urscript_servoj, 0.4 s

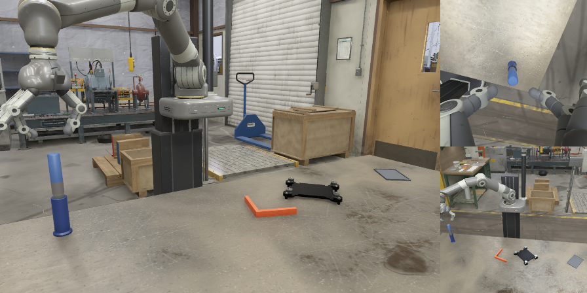R joints 42 49 -29 66 0 82 -15, 429 -584 280, 1 -2 -100, 20 -98 2, 60, tips 0 -43 167, 30 125 157, 0 40 169, -30 124 157. Torso joints 799. Base. Camera 1335 -644 426, -83 52 -22, 53 85 0
servoj([0.7370, 0.8525, -0.5011, 1.1506, -0.0082, 1.4324, -0.2638])
rq_move(154)
set_thumb([0.000, -0.043, 0.167])
set_index([0.030, 0.125, 0.157])
set_middle([0.000, 0.040, 0.169])
set_ring([-0.030, 0.124, 0.157])
set_torso([0.799])
set_base([0.000, 0.000, 0.0000])

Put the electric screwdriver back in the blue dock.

halt
